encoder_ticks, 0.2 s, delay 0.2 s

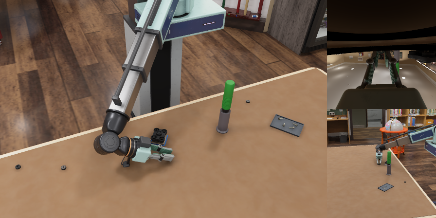R joints 42 67 140 142 53 -104 55, 596 -260 22, 18 87 -45, -98 20 1, 17. Torso joints 685. Base. Camera 1267 -573 879, -69 30 -66, 40 92 0
2531,2810,140,142,2647,867,2671,17,685,0,0,2048

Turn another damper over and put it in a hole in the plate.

2491,2854,117,119,2494,982,2701,11,685,0,0,2048
